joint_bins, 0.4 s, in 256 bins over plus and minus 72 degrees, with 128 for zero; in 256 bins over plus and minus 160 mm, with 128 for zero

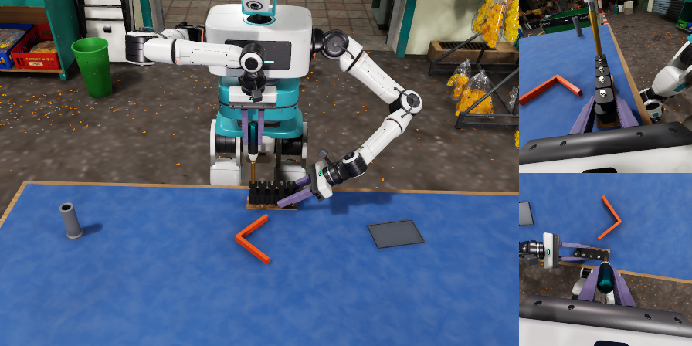R joints 111 15 -93 102 -70 88 85, 376 -3 257, 0 0 -100, 2 -100 0, 29. L joints 26 56 -55 105 -70 47 -75, 375 90 28, 2 -84 -55, -100 -3 0, 41. Torso joints 345. Base. Camera 1529 54 1082, -77 -2 -64, -4 100 1

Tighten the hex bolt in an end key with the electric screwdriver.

128 128 128 128 128 128 128 1 128 128 128 128 128 128 128 1 128 128 128 128
